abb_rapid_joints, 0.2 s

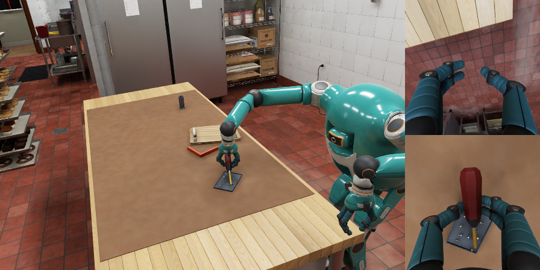R joints 100 54 -76 76 82 -96 -117, 581 -256 819, -8 -26 -96, -95 32 0, 24, tips 0 -21 145, 12 21 146, -12 21 146. L joints 70 105 -47 118 -79 81 -161, 411 399 893, 0 0 -100, -96 27 0, 29, tips 0 24 145, 12 -22 146, -12 -23 146. Torso joints 401. Base. Camera 1093 1002 1669, -26 -85 -45, -94 33 -7
T_ROB_R: MoveAbsJ [100.3,53.8,-76.0,76.2,82.2,-96.4,-116.9], vmax, fine, tool0;
T_ROB_R: g_MoveTo 24.3;
T_ROB_R: Set_thumb [0.0,-20.8,144.7];
T_ROB_R: Set_index [11.5,20.6,145.9];
T_ROB_R: Set_middle [-11.5,20.6,146.4];
T_ROB_L: MoveAbsJ [69.6,105.4,-47.2,117.7,-78.7,80.5,-160.8], vmax, fine, tool0;
T_ROB_L: g_MoveTo 29.3;
T_ROB_L: Set_thumb [0.0,23.9,145.5];
T_ROB_L: Set_index [11.5,-22.3,146.4];
T_ROB_L: Set_middle [-11.5,-22.7,146.4];
Set_torso [401.1];
Set_base [0.0,0.0,0.0];

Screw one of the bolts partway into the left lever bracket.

T_ROB_R: MoveAbsJ [100.3,52.9,-75.5,73.9,82.9,-97.3,-113.4], vmax, fine, tool0;
T_ROB_R: g_MoveTo 9.6;
T_ROB_R: Set_thumb [0.0,1.1,135.3];
T_ROB_R: Set_index [11.5,2.7,139.1];
T_ROB_R: Set_middle [-11.5,3.1,139.9];
T_ROB_L: MoveAbsJ [69.6,105.4,-47.2,117.6,-78.6,80.5,-160.9], vmax, fine, tool0;
T_ROB_L: Set_thumb [0.0,23.8,145.5];
T_ROB_L: Set_index [11.5,-23.2,146.3];
T_ROB_L: Set_middle [-11.5,-22.8,146.4];
Set_base [-0.1,-0.1,0.0];
